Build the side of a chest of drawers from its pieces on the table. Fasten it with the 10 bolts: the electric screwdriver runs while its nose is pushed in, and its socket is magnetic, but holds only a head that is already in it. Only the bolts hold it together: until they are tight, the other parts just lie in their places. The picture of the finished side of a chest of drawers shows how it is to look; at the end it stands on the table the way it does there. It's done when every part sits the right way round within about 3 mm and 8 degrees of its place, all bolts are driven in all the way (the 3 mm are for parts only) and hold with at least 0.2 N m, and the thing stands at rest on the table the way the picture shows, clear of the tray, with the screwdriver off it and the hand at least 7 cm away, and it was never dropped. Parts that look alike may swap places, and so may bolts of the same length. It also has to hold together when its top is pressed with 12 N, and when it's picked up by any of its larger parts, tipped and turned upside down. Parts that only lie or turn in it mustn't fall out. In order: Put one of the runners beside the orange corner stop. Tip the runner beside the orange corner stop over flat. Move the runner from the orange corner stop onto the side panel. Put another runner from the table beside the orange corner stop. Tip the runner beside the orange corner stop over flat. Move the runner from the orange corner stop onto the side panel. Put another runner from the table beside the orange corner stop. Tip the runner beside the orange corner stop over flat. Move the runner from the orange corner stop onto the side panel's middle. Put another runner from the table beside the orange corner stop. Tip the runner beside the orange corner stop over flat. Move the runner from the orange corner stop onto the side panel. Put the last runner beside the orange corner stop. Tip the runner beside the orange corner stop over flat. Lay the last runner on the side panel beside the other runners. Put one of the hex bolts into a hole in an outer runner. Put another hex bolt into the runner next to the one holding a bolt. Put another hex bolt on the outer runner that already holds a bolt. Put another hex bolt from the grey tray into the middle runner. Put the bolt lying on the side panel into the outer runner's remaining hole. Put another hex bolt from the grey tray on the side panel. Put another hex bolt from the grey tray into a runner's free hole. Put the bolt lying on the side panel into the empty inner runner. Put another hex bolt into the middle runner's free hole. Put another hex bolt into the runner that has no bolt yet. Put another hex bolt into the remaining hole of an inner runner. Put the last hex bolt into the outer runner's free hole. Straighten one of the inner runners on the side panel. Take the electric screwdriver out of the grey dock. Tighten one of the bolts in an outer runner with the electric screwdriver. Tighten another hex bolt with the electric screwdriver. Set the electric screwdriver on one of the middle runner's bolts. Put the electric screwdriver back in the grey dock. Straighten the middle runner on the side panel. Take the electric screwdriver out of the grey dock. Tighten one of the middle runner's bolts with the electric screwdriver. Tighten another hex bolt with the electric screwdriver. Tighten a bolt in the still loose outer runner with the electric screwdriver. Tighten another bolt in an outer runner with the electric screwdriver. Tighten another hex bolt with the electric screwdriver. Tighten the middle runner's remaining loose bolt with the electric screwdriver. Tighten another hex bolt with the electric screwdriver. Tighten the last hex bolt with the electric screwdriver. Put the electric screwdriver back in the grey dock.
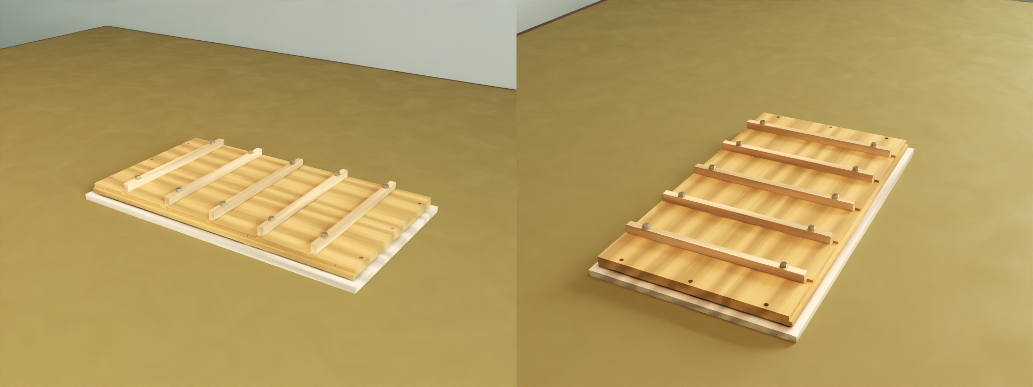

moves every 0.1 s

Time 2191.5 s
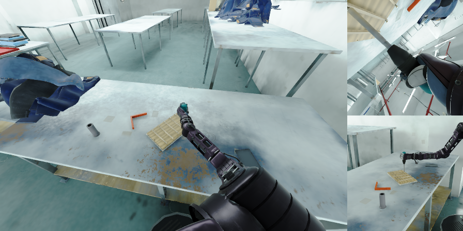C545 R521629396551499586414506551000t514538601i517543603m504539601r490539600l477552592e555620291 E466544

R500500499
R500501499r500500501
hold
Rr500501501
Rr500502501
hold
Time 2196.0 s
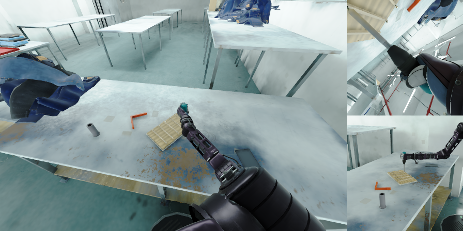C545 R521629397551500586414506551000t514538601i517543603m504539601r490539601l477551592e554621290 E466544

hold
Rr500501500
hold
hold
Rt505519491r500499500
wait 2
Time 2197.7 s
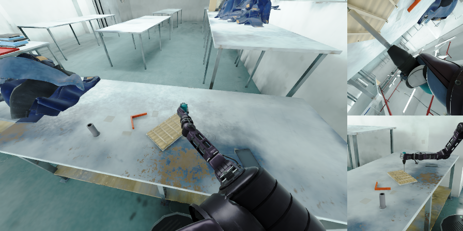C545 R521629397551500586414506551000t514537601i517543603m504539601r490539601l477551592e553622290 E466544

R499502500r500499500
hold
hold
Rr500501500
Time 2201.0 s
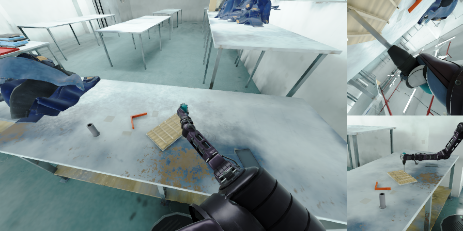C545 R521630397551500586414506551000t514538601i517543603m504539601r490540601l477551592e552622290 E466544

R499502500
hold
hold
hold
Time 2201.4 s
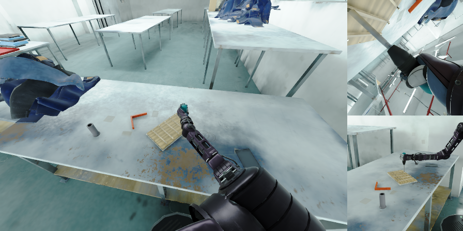C545 R521631397551500586414506551000t514538601i517543603m504539601r490540601l477551592e552622290 E466544

R499501499
hold
Rl501499500e474513486
hold
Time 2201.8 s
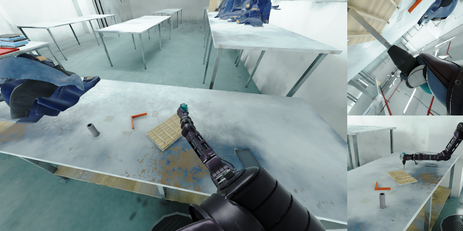C545 R521631397551501586414506551000t514538601i517543603m504539601r490540601l477551592e549624288 E466544

hold
hold
hold
hold
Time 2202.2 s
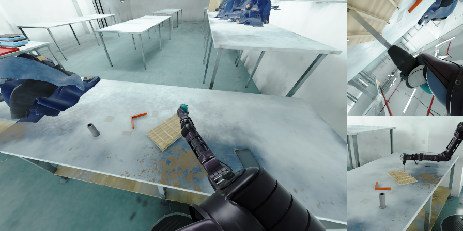C545 R521631397551500586414506551000t514538601i517543603m504539601r490540601l477551592e546625287 E466544

hold
R499501499
hold
R499502499
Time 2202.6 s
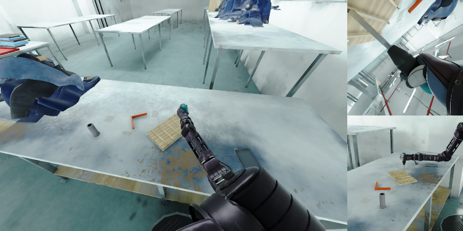C545 R521631397551500586414506551000t514538601i517543603m504539601r490540601l477551592e546625287 E466544

hold
hold
hold
hold
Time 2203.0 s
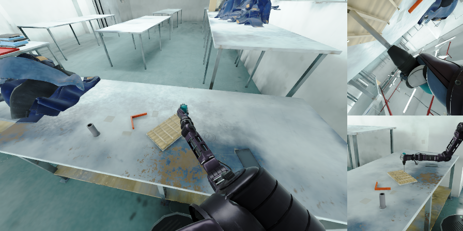C545 R521631397551500586414506551000t514538601i517543603m504539601r490540601l477551592e546625286 E466544

hold
R499502500
Rr500500499
hold
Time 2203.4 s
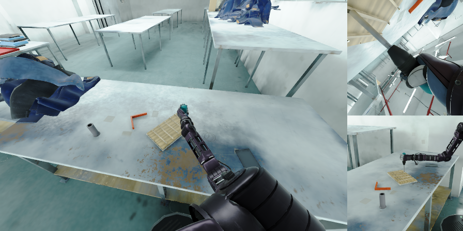C545 R521631397551500586414506551000t514538601i517543603m504539601r490539601l477551592e546626287 E466544

R499501499r500499499
hold
hold
Rr501499500
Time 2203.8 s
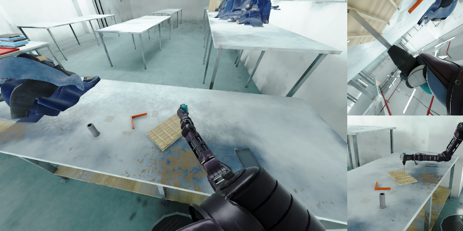C545 R521631397550500586414506550000t514537601i517543603m504539601r490539600l477551592e546625286 E466544

hold
hold
hold
Re493503497
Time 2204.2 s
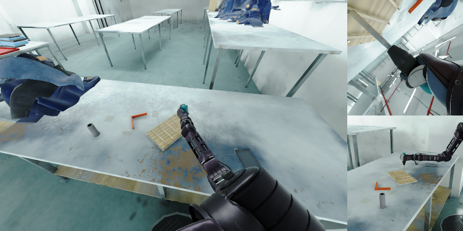C545 R521632397551500586414506551000t514537601i517543603m504539601r491538600l477551592e546625286 E466544

hold
R499499500
R500498501499500500500
R502498504497500502500
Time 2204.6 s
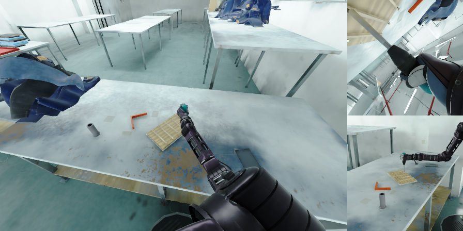C545 R521631397551502586414506550000t514537601i517543603m504539601r491538600l477551592e546625287 E466544

R505500507494500504500t506520491
R507501509492500504500
R507502510491500505500i499480488r499500500
R506502510491500505500t505521490
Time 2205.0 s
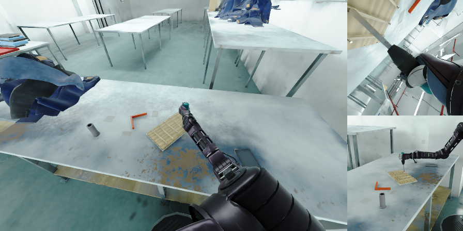C545 R524633401550515585414506550000t515537601i517543603m504539601r490538600l477551592e552621292 E466544

R505503509492500505500t505520490
R506504509492500505500r500502501
R505505509491500506500
R505505510490500505500r500501501
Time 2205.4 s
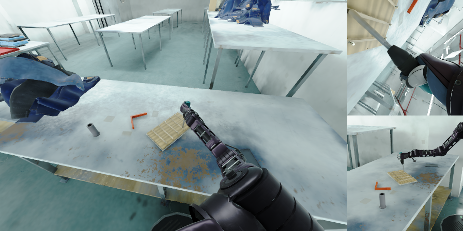C545 R526635405549529582413506549000t514537601i517543603m504539601r490540601l477551592e556615299 E466544

R504505510491500505500t504520491r500499499l500499500
R503504509492499505500
R503502506494499504500t505519491r500499500
R501497502497500502500t505520490
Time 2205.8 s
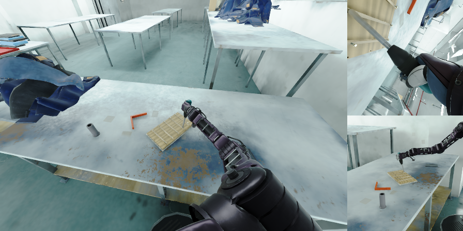C545 R528637408547540579413506548000t514537601i517543603m504539601r490539601l477551592e558609304 E466544

R499494499499500501500
R499494499r500502501
hold
hold
Rr500499499
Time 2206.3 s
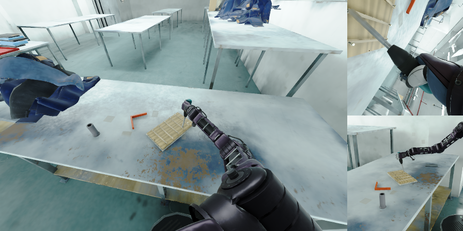C545 R528636409546540579413506548000t514537601i517543603m504539601r490540601l477551592e559609304 E466544

R499498498
Rr500498499
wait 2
Rr500501500
hold
R499496498
R500492498r501498499
